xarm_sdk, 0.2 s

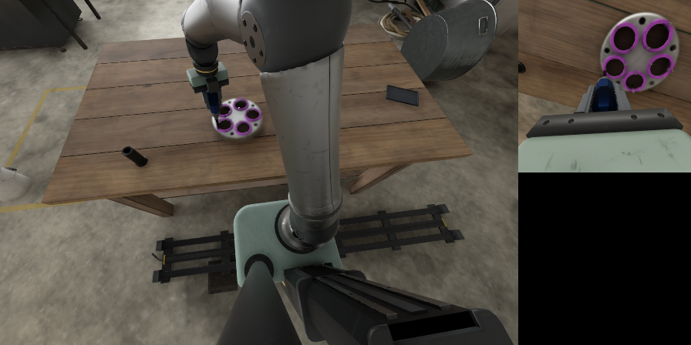R 478 240 172, -3 9 -100, 35 -93 -9, 33. Base. Camera -9 142 630, 40 -5 -91, -13 -99 0
arm.set_servo_cartesian([478.0, 240.0, 171.9, -174.6, 0.1, 20.3])
arm.set_gripper_position(257)
base.move(0.0, 0.0, 0.0)

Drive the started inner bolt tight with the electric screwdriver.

arm.set_servo_cartesian([483.6, 222.8, 167.6, -167.0, 0.6, 19.9])
arm.set_gripper_position(180)
base.move(0.0, -0.2, 0.0)
